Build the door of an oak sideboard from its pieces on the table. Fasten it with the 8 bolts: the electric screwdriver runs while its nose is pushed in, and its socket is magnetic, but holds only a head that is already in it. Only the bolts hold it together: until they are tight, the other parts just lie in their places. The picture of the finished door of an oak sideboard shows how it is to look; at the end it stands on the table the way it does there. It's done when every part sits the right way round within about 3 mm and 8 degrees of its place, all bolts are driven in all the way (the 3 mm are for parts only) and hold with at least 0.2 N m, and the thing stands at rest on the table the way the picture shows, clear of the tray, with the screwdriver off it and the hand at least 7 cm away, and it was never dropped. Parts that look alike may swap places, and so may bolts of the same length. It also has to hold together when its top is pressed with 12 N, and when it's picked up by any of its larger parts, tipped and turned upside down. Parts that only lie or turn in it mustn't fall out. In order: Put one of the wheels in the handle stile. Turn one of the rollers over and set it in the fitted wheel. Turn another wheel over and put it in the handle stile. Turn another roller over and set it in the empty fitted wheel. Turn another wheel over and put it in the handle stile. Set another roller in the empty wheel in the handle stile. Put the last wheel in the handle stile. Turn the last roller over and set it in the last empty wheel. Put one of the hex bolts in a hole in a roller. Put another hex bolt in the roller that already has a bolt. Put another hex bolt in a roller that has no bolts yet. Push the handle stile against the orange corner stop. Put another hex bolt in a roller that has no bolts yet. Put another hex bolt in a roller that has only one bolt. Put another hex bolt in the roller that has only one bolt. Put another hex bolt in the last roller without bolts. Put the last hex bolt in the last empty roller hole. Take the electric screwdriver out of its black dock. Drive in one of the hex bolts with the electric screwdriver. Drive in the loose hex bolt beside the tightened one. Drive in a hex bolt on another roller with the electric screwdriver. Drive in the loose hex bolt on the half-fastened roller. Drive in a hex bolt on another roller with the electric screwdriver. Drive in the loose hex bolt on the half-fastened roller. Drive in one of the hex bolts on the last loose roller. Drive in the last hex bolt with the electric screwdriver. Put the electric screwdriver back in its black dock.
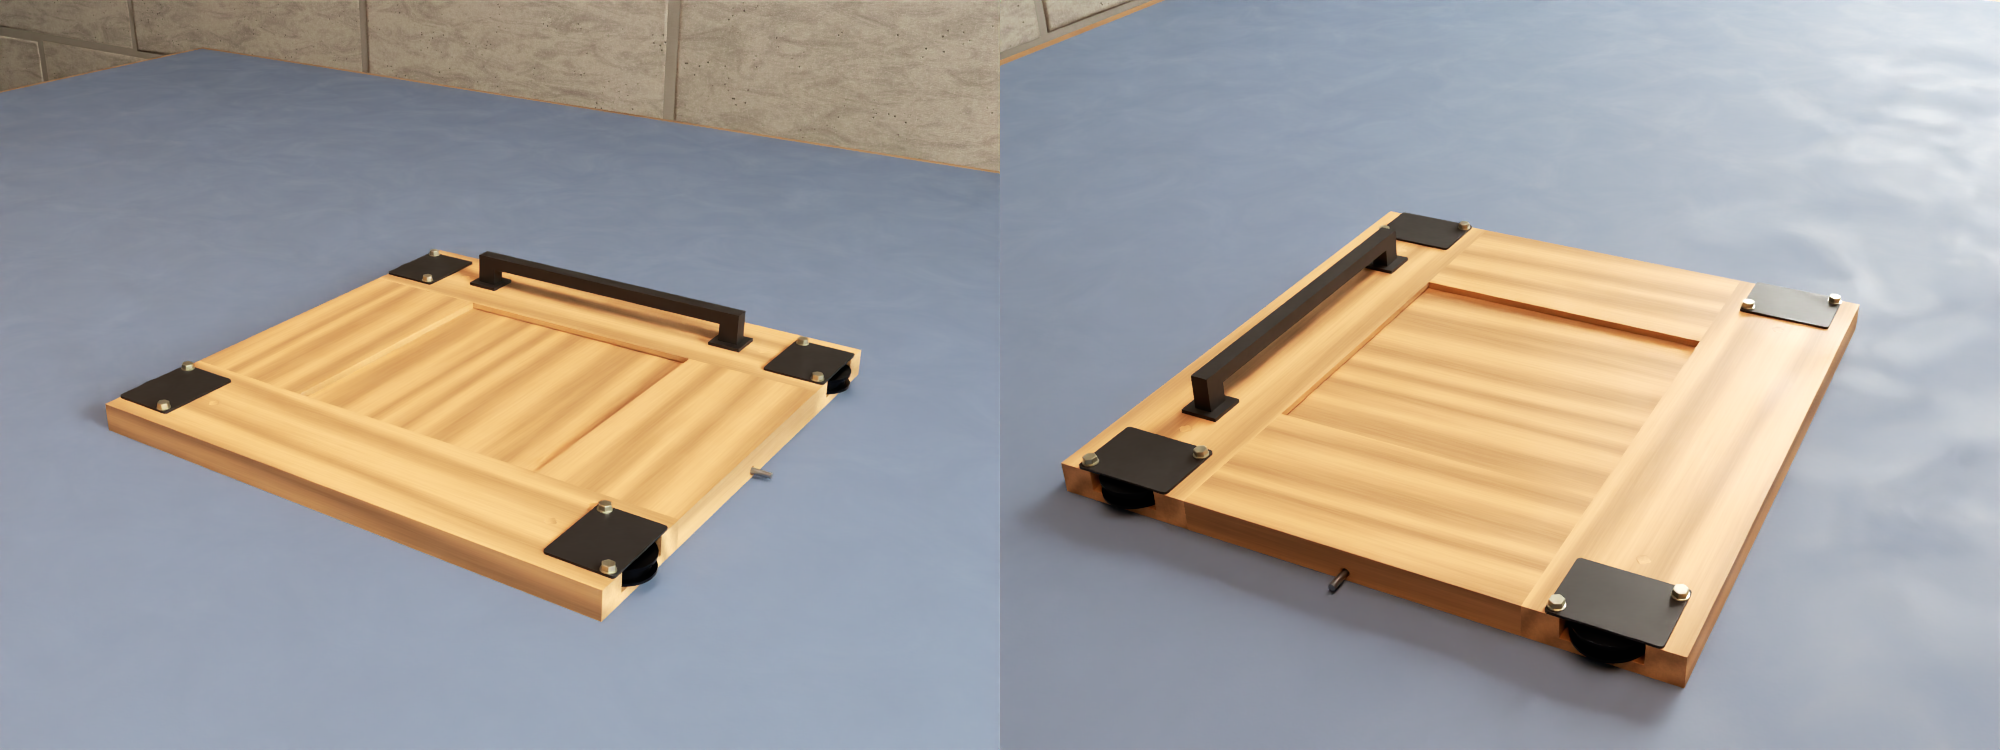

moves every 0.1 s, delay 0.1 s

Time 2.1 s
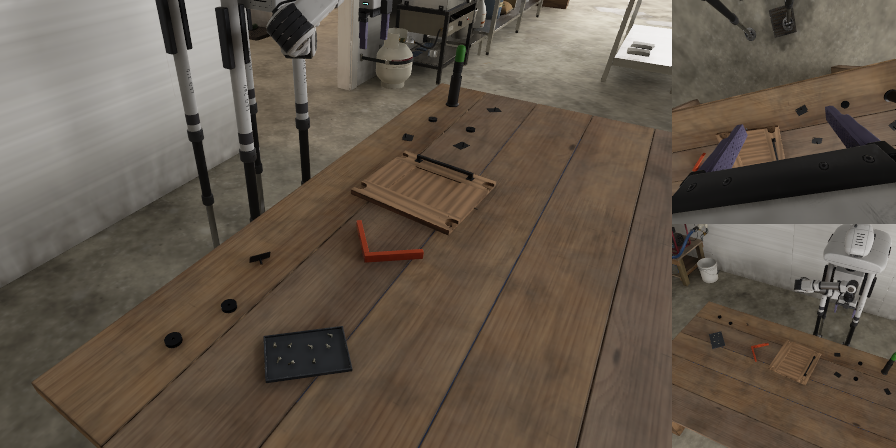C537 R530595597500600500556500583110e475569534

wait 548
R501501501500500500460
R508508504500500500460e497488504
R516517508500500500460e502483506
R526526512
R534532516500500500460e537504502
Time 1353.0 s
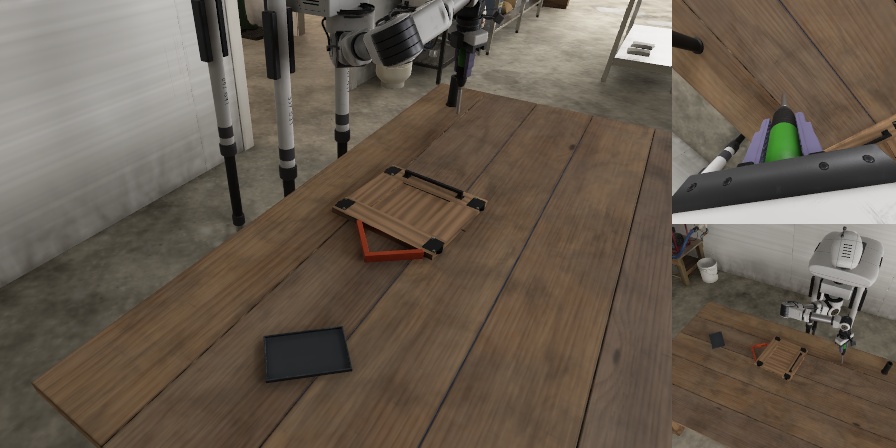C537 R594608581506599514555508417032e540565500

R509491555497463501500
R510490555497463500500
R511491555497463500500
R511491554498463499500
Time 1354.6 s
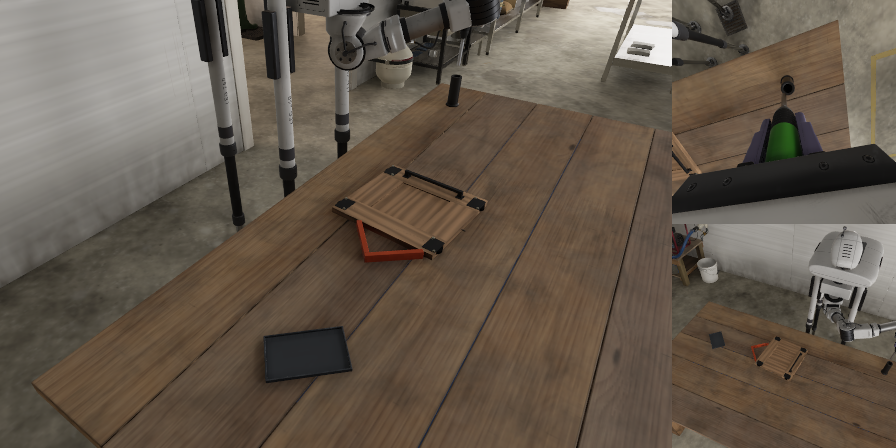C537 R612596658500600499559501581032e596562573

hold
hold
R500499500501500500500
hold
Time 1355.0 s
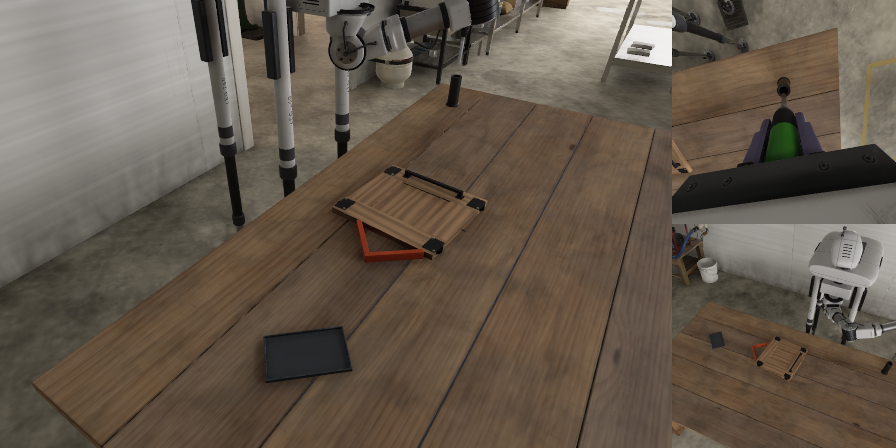C537 R612596659500600500556500583032e596562574

hold
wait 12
R500506500
R500517500
R500527499
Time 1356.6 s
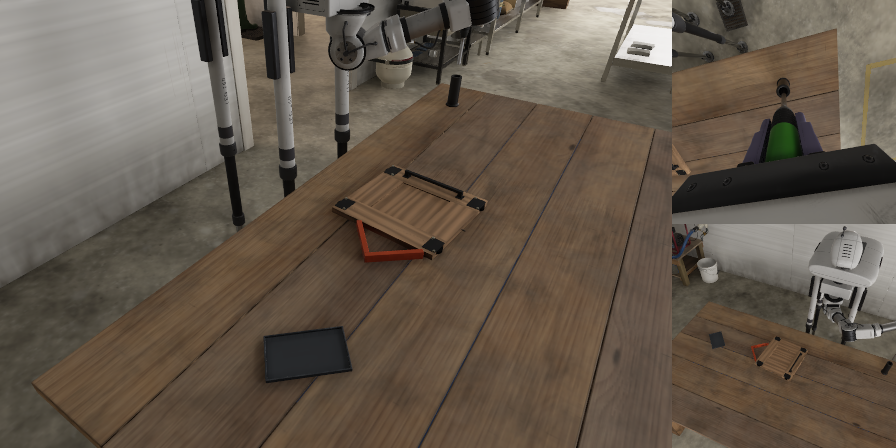C537 R612599659500600500556500583032e597564573

R499531499
R499531499
R499530500
R500529500
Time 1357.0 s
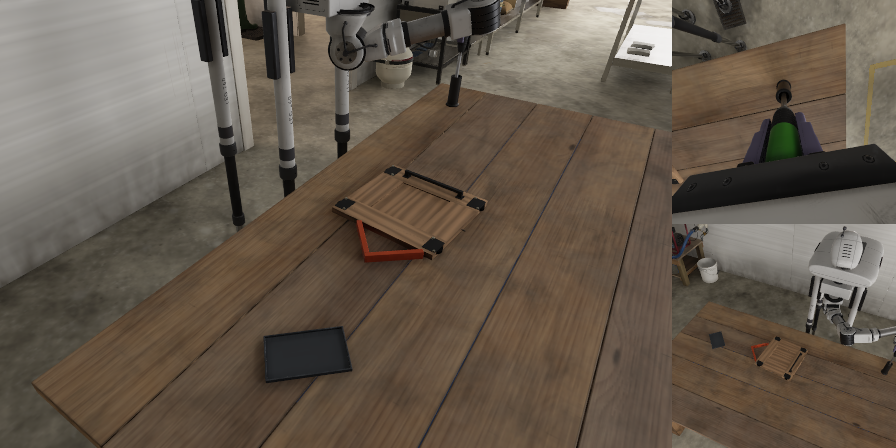C537 R612612659500600500556500583032e598570571

R500528500
R501524500
R500519500
R500516500
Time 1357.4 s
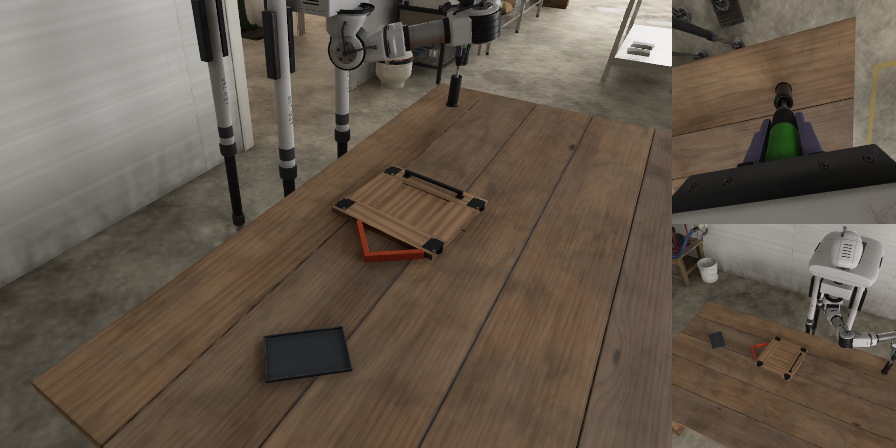C537 R612623659500600500556500583032e599575570

R501515500
R501515500
R500514500
R499512500
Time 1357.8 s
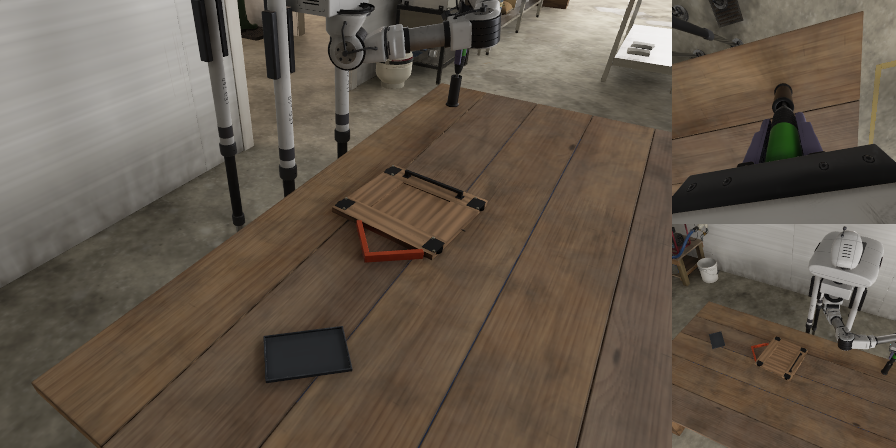C537 R613629659500600500556500583032e600578570

R499509499
R500507499
R500506500
R500504500
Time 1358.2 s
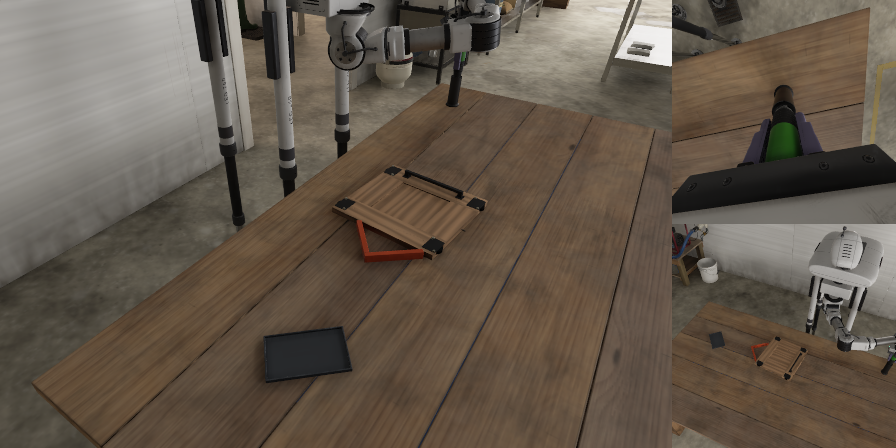C537 R612633659500600500556500583032e600580569

hold
hold
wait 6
R501502500499500499520
hold
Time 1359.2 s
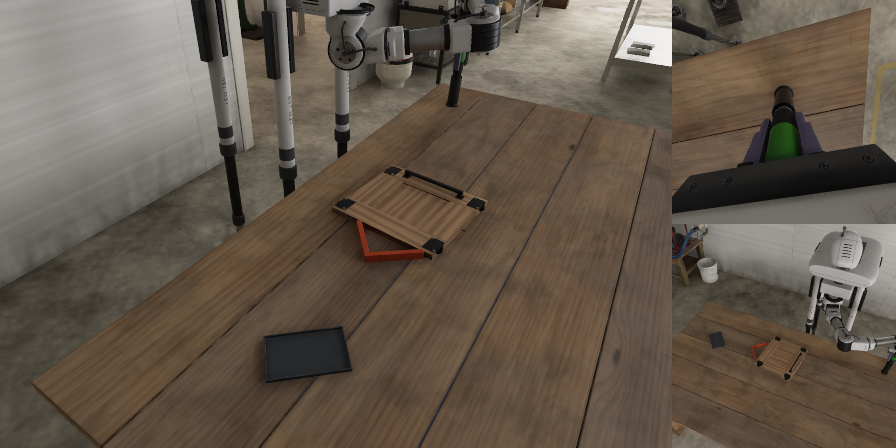C537 R612633659500600500556500583032e600580570

hold
R501502500500500500500
hold
hold
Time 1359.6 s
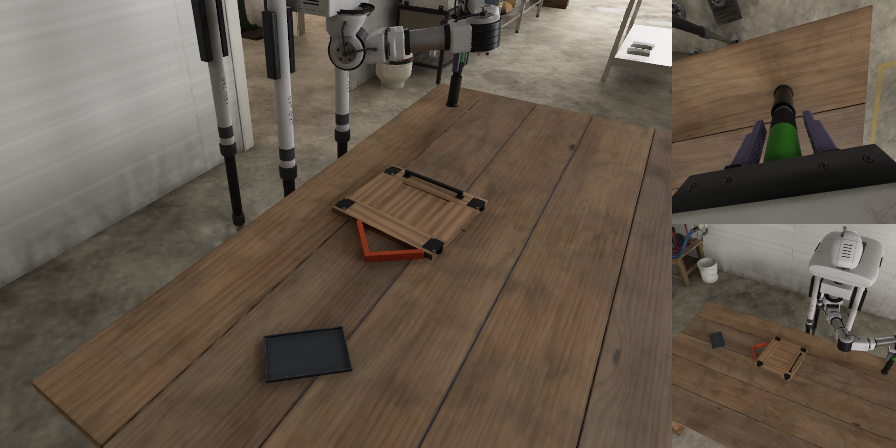C537 R612634659500600500556500583052e600580570

R500495500
R500486500
R500473500e499491501
R499462500
R498457500
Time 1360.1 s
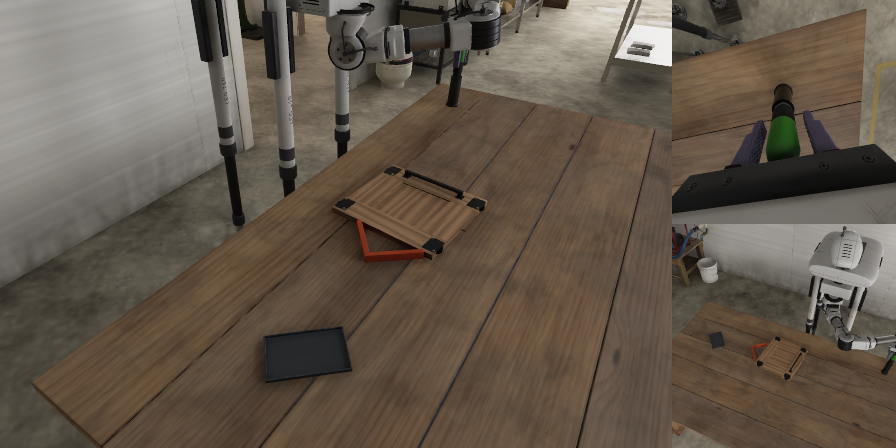C537 R613628659501600500556500583052e600578570

R498456500
R499460500
R499467500
R500475501
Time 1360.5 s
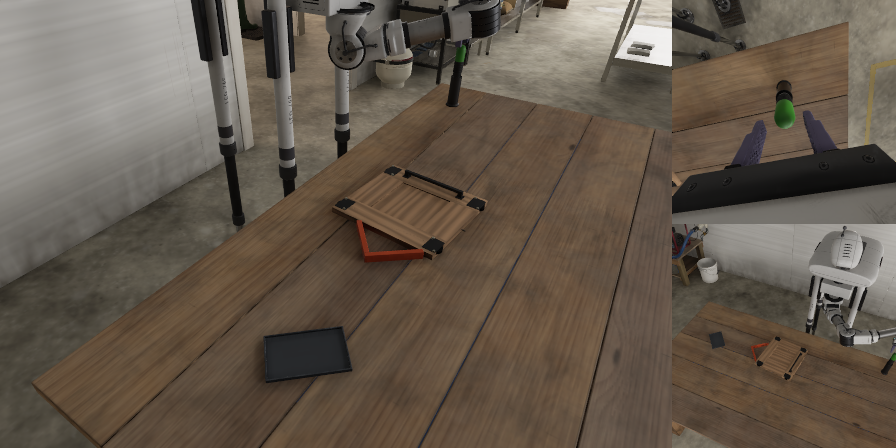C537 R612609659500600500556500583052e598568572

R501483500
R501490500
R500496500
hold
